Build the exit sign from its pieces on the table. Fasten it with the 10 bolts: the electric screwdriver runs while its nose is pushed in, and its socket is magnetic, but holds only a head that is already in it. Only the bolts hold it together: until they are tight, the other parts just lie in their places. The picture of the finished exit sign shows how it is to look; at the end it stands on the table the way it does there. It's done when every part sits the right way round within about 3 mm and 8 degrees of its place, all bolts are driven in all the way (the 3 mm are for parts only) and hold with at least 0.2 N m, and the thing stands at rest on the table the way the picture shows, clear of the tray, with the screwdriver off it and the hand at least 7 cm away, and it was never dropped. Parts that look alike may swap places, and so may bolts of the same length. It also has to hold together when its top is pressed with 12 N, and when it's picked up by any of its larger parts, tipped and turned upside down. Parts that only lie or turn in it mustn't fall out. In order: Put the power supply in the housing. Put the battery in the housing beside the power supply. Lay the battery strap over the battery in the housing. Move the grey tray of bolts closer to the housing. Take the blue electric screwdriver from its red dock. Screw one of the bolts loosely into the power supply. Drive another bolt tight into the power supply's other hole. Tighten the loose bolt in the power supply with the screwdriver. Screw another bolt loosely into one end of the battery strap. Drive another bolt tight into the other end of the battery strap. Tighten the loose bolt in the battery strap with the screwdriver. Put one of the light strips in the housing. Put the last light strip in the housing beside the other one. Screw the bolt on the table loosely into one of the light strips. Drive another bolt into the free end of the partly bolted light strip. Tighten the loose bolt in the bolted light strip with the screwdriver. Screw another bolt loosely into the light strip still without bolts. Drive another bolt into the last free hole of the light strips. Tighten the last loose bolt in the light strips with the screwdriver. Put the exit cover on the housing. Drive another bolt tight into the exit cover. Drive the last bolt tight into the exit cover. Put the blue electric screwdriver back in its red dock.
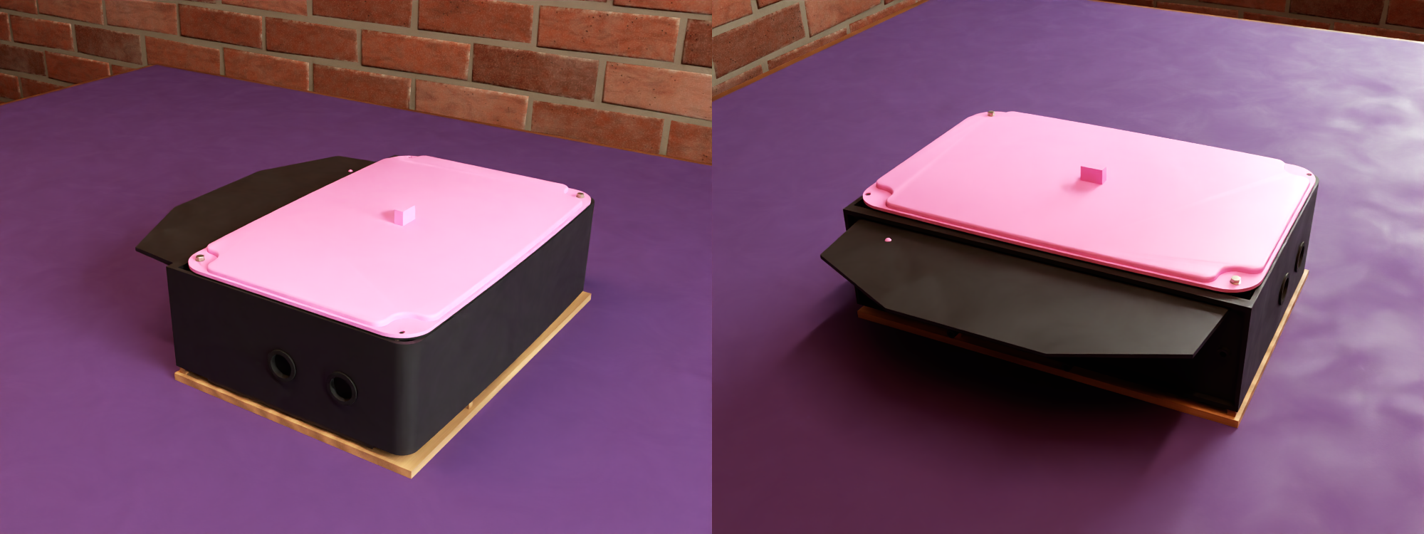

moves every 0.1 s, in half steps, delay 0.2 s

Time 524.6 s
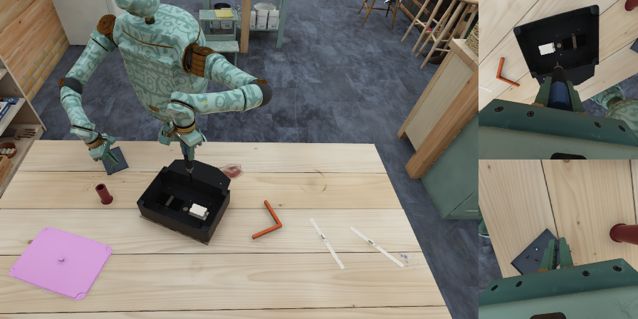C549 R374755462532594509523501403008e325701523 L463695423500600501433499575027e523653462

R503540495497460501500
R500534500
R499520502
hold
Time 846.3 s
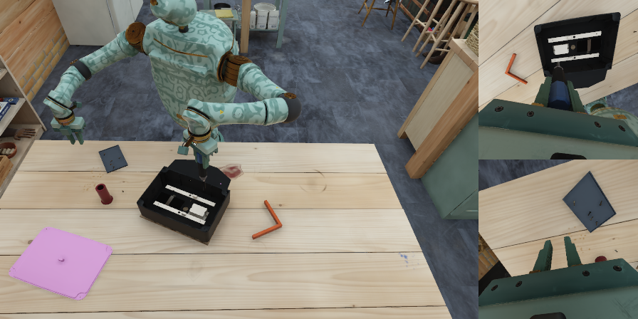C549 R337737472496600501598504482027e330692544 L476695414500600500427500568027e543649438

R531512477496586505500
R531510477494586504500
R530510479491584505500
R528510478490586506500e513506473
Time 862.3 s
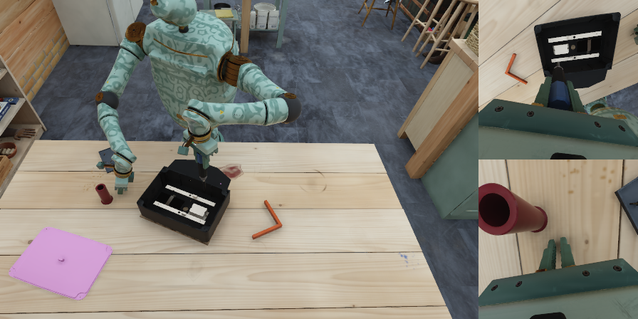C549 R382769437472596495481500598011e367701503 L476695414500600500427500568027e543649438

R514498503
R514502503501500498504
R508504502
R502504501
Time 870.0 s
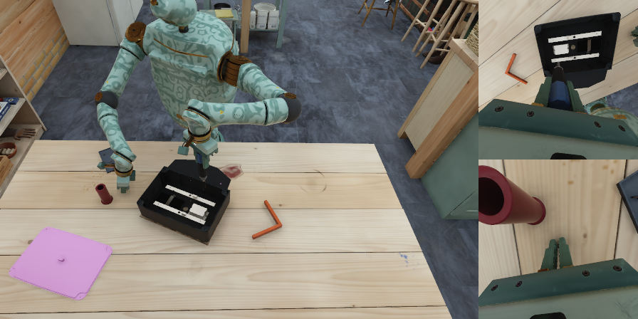C549 R385768437475597495480500598006e367701504 L476695414500600500427500568027e543649438

R489466523
R469480554
R458494575
R457502583
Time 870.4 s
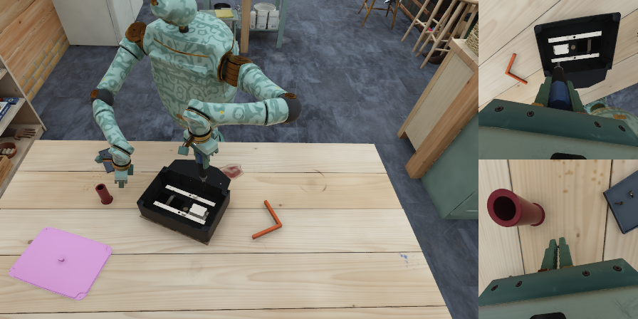C549 R381762445475597494480501598006e359700508 L476695414500600500427500568027e543649438

R456504585
R455504587
R454502589
R454502589
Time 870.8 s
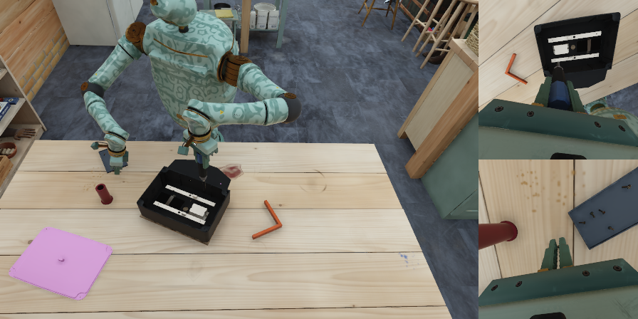C549 R372762463475597494480501598006e344701523 L476695414500600500427500568027e543649438

R455504587
R458506586
R461504574
R468504560
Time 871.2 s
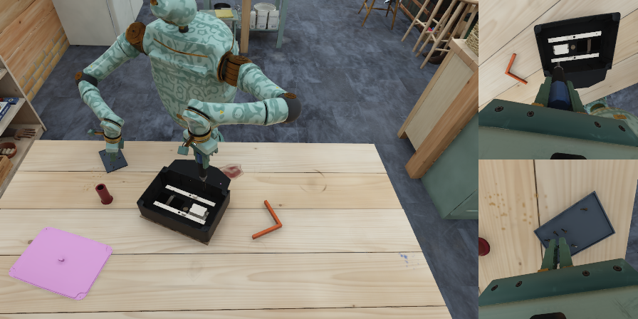C549 R363763480475597494480501598006e334699541 L476695414500600500427500568027e543649438

R481502539
R493500519
R497500505
hold
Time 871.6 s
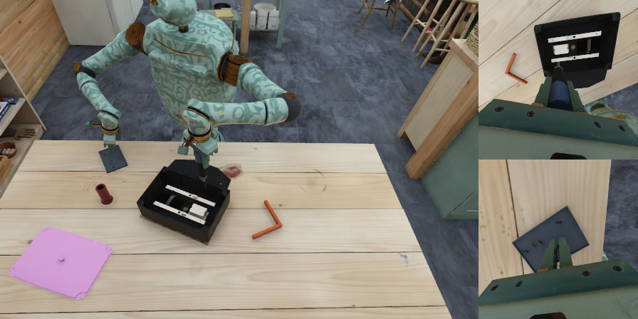C549 R359763489476597494480501598006e330697550 L476695414500600500427500568027e543649438

hold
hold
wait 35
R500506500
R500514500
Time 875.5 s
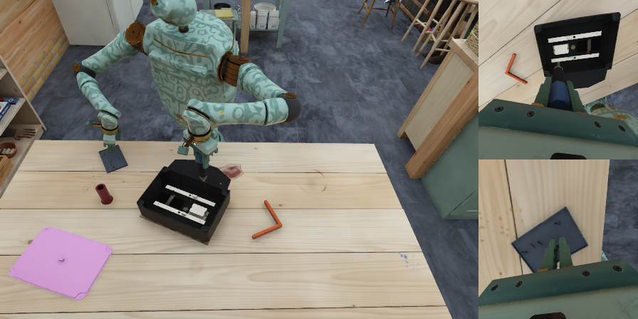C549 R359763489475597494480500598006e331697550 L476695414500600500427500568027e543649438

R500518500
R500518500
R499516502
R497510501
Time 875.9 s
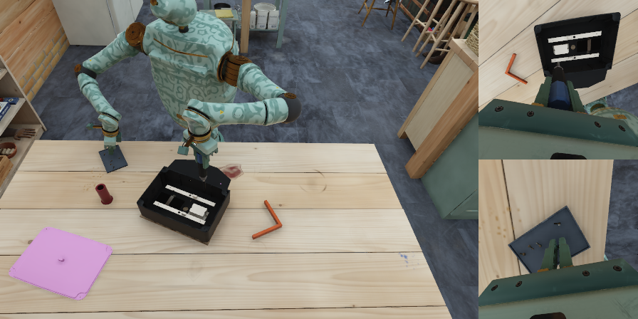C549 R359767488476597495480500598006e331699550 L476695414500600500427500568027e543649438

R500506500
R500504500500500500506
hold
hold
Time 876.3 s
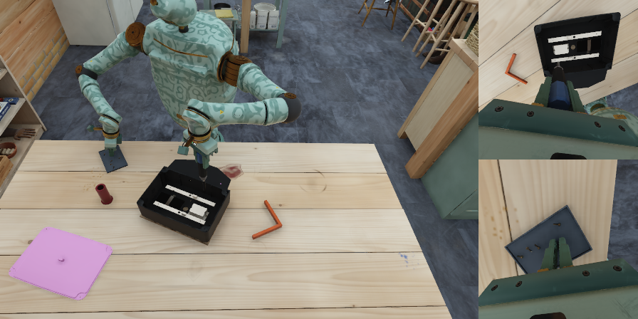C549 R358769488475597495480500598013e332700550 L476695414500600500427500568027e543649438

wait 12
R502496501
R502488501
R500474500
R500458500
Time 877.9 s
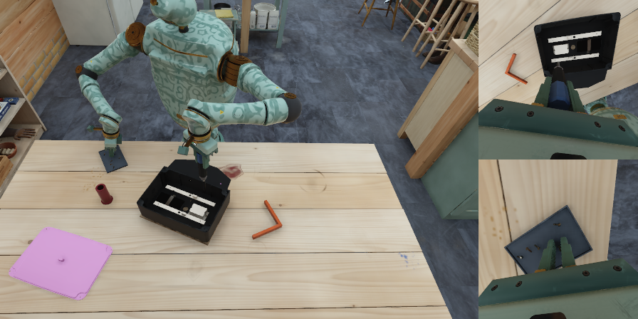C549 R359768488476597495480500598012e332699550 L476695414500600500427500568027e543649438

R499454502
R501460503
R502474501
R500490500
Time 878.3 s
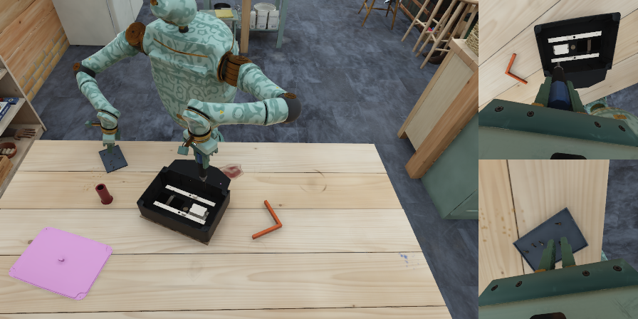C549 R359759488476597494480501598012e330695550 L476695414500600500427500568027e543649438

hold
hold
hold
hold
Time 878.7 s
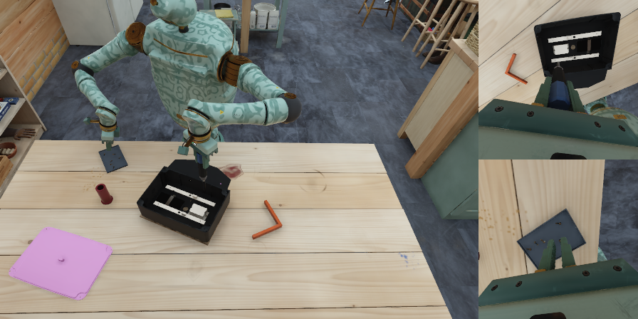C549 R359758488476597495480500598012e329695549 L476695414500600500427500568027e543649438

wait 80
R500498500500488500500
R501498498500468500500
R503496499498448499500
R503496499499432497500
R504496497499422497500
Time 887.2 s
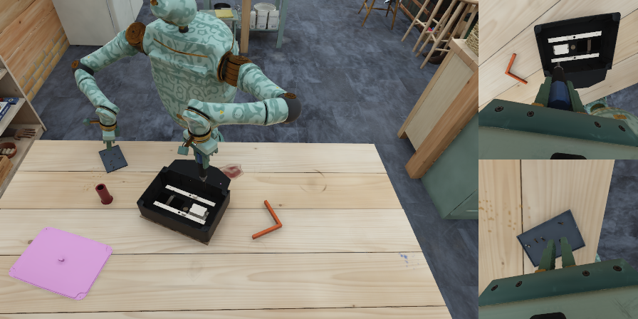C549 R359758488477597489458500591012e329694552 L476695414500600500427500568027e543649438

R504496497499420497503
R505496498499422497500
R507496499499422497495e490480524
R506496501497422496500
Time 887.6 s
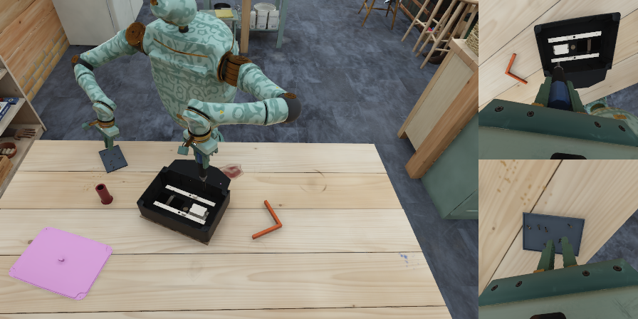C549 R359757488489597479415502552015e327692559 L476695414500600500427500568027e543649438

R506496501497422496500
R506498501496420498500
R506496501496420498500
R505494503497422496500
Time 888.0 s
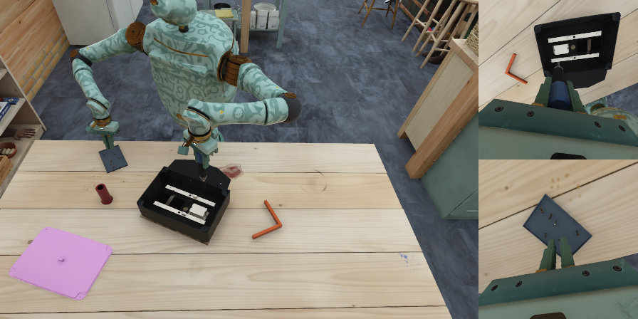C549 R361756488507597476401504487010e325688563 L476695414500600500427500568027e543649438

R505494503497422496500
R507496504496420498500
R506496505495420497503
R506494505495420496500
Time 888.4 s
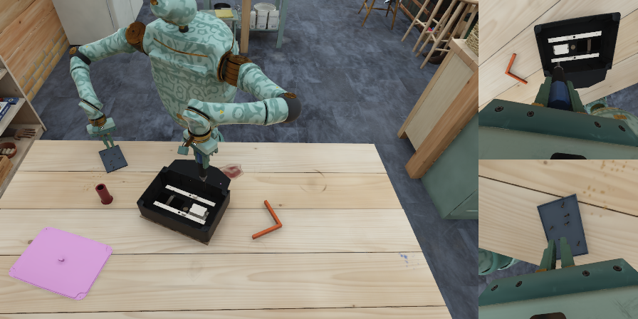C549 R362756488520596482421505439010e325686563 L476694414500600500427500568027e543649438

R506494505495420497496
R504496506495422497500
R502498505495422497497
R500510504495426497500
